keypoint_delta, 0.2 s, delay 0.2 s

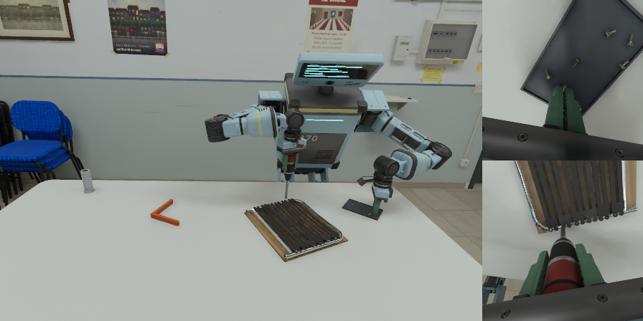R 213 466 1066, 0 100 1, -91 0 -41, 37. L 587 639 1015, -1 100 0, 30 0 95, 2. Base. Camera 654, 1 38 92, 100 -2 0

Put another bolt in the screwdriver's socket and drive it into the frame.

R500504499491500497509500505 L500500500502500505499500496 B500500500
